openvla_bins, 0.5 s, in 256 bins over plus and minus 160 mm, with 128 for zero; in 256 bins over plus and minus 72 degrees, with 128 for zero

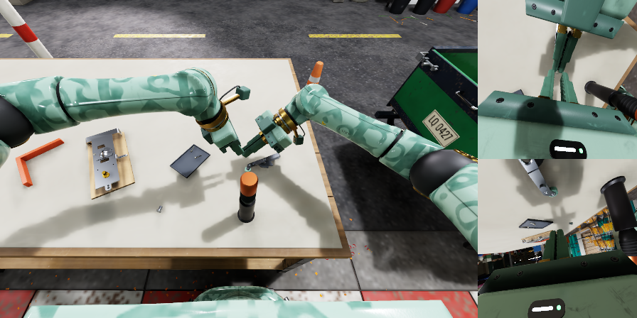R 20 -21 545, -75 57 33, 31 75 -58, 2. L -3 -31 521, 39 46 80, 31 75 -58, 14. Base. Camera 525, 0 -58 -81

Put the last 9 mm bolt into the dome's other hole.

128 128 128 128 128 128 1 130 131 134 128 128 128 32 128 128 128
